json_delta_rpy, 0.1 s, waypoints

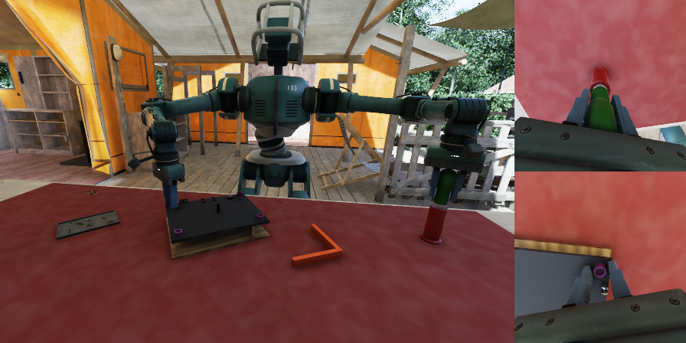R 515 -287 66, 0 1 -100, -64 -77 -1, 27. L 506 460 139, -1 0 -100, -42 -91 0, 34. Base. Camera 1134 43 370, -95 -11 -30, -12 99 2

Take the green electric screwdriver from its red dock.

{"right": {"position": {"x": -19.0, "y": -45.1, "z": 34.9}, "rotation": {"roll": 0.0, "pitch": -0.2, "yaw": -8.0}, "grip": 0.31}, "left": {"position": {"x": 1.2, "y": 0.5, "z": 71.0}, "rotation": {"roll": 0.0, "pitch": 0.1, "yaw": 0.0}, "grip": 0.00}, "base": {"forward": 0.6, "left": -0.2, "turn_left": 0.0}}
